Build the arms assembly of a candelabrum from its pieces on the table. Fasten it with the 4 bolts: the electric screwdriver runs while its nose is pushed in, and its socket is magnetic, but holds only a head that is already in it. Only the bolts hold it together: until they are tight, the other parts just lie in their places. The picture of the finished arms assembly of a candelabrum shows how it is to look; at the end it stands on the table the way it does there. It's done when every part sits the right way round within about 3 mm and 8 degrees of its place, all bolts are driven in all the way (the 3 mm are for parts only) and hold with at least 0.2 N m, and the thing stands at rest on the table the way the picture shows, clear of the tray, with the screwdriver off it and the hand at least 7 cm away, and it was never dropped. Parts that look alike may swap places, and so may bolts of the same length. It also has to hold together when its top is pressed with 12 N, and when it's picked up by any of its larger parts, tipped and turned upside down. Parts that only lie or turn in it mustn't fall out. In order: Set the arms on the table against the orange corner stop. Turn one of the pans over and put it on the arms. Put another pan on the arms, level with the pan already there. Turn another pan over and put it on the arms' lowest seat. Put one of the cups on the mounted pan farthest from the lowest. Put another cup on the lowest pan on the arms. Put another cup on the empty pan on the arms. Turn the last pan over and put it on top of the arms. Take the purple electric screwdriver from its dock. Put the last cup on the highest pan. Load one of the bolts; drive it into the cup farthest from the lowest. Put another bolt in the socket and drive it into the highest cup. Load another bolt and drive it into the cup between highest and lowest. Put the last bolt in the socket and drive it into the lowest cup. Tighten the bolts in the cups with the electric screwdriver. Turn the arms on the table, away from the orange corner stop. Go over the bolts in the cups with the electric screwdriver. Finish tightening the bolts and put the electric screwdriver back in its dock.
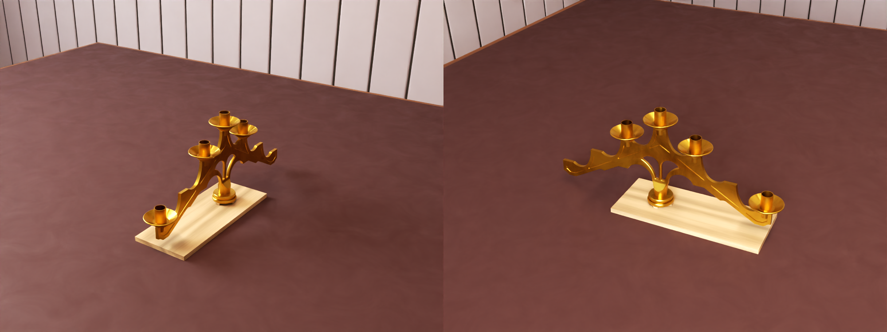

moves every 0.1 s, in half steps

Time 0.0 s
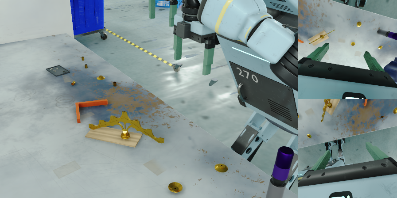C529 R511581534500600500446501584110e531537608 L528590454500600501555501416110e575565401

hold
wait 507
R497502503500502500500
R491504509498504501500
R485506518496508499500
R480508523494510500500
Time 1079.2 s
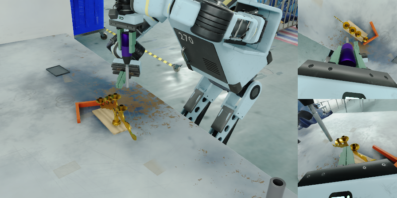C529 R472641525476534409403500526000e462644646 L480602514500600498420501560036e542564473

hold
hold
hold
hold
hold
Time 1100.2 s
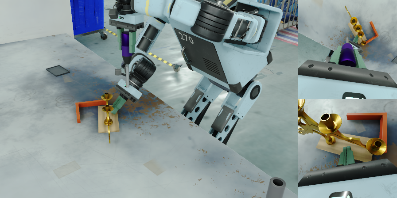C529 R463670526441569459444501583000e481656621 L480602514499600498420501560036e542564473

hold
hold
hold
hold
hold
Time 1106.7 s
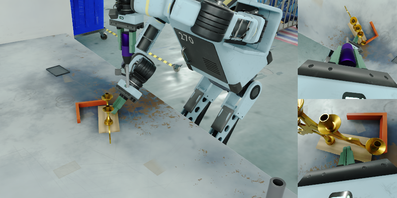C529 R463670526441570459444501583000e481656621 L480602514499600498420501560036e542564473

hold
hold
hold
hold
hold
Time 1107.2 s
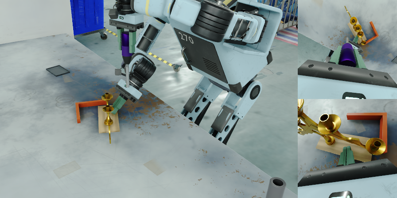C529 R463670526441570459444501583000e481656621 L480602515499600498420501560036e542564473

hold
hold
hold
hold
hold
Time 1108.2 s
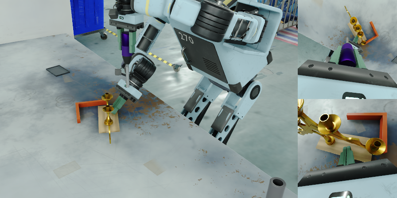C529 R463670526441570459444501583000e481656621 L480602514499600498420501560036e542564473

hold
hold
hold
hold
hold
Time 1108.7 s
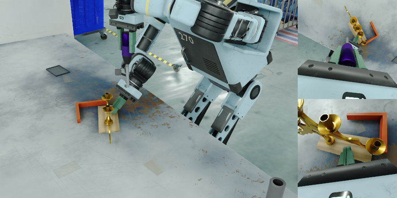C529 R463670526441570459444501583000e481656621 L480602514499600498420501560036e542564473

hold
hold
hold
hold
hold
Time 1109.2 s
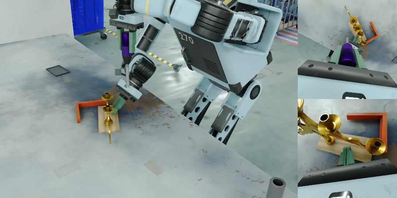C529 R463670526441570459444501583000e481656621 L480602514499600498420501560036e542564473

hold
hold
hold
hold
hold
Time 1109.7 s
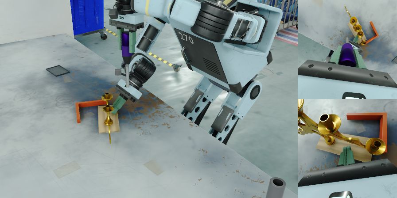C529 R463670526441570459444501583000e481656621 L480602514499600498420501560036e542564473

hold
hold
hold
hold
hold
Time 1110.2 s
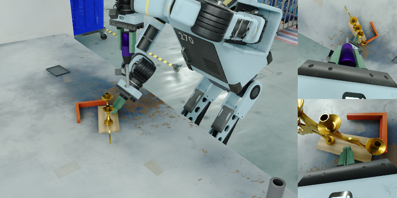C529 R463670526441570459444501583000e481656621 L480602514499600498420501560036e542564473

hold
hold
hold
hold
hold
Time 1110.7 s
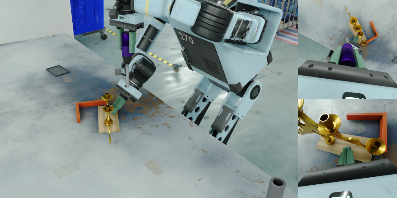C529 R463670526441570459444501583000e481656621 L480602514499600498420501560036e542564473

hold
hold
hold
hold
hold
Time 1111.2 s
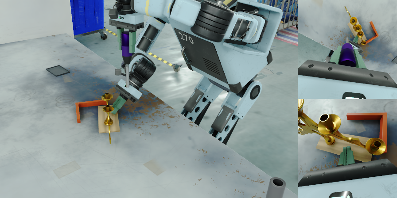C529 R463670526441570459444501583000e481656621 L480602515499600498420501560036e542564473

hold
hold
hold
hold
hold
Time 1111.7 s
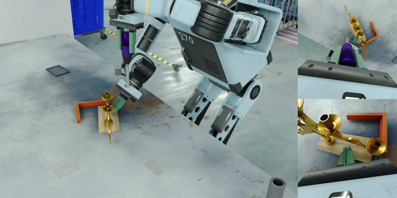C529 R463670526441570459444501583000e481656621 L480602514499600498420501560036e542564473

hold
hold
hold
hold
hold
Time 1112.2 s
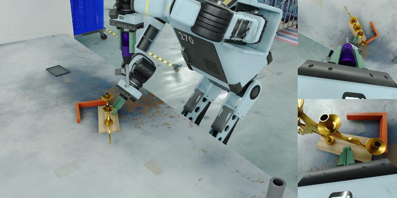C529 R463670526441570459444501583000e481656621 L480602514499600498420501560036e542564473

hold
hold
hold
hold
hold
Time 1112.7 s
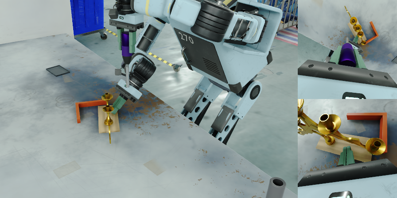C529 R463670526441570459444501583000e481656621 L480602515499600498420501560036e542564473

hold
hold
hold
hold
hold
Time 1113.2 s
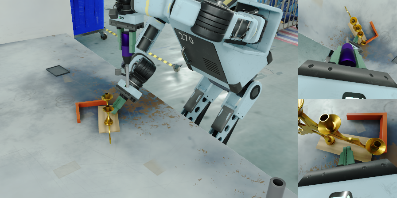C529 R463670526441570459444501583000e481656621 L480602515499600498420501560036e542564473

hold
hold
hold
hold
hold
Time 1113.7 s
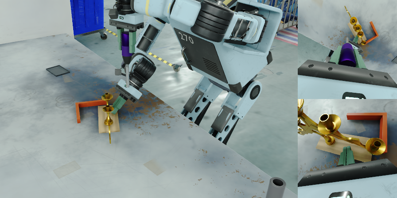C529 R463670526441570459444501583000e481656621 L480602514499600498420501560036e542564473

hold
hold
hold
hold
hold
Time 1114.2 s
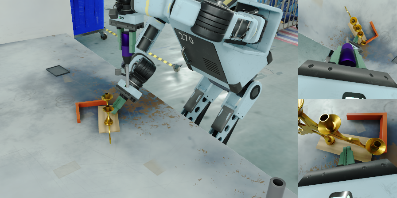C529 R463670526441570459444501583000e481656621 L480602514499600498420501560036e542564473

hold
hold
hold
hold
hold
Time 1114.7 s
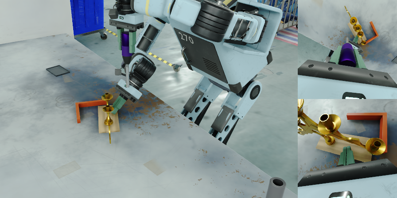C529 R463670526441570459444501583000e481656621 L480602515499600498420501560036e542564473

hold
hold
hold
hold
hold
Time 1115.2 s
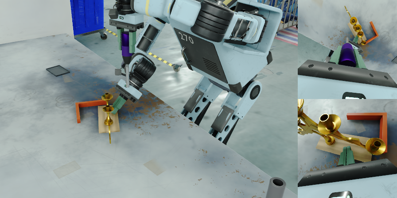C529 R463670526441570459444501583000e481656621 L480602515499600498420501560036e542564473

hold
hold
hold
hold
hold
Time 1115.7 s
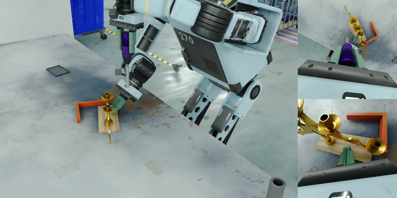C529 R463670526441570459444501583000e481656621 L480602514499600498420501560036e542564473

hold
hold
hold
hold
hold
